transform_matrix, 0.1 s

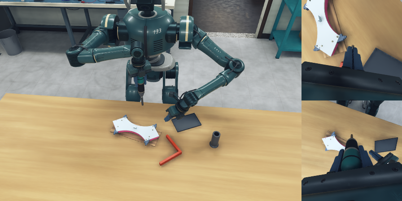R 332 -9 262, -1 0 -100, -48 88 0, 36. L 406 137 73, -4 -55 -84, -63 66 -40, 2. Base. Camera 1281 192 1123, -69 -11 -72, -12 99 -4
right matrix: -0.877 -0.480 -0.010 0.332 -0.480 0.877 -0.001 -0.009 0.009 0.004 -1.000 0.262; gripper: 0.036
left matrix: -0.772 -0.635 -0.035 0.406 -0.516 0.658 -0.548 0.137 0.371 -0.405 -0.836 0.073; gripper: 0.002
base: 0.000 0.000 0.000

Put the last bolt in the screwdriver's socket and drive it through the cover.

right matrix: -0.877 -0.480 -0.009 0.332 -0.480 0.877 -0.001 -0.009 0.009 0.004 -1.000 0.263; gripper: 0.026
left matrix: -0.623 -0.781 -0.036 0.401 -0.532 0.457 -0.713 0.106 0.573 -0.425 -0.700 0.078; gripper: 0.000
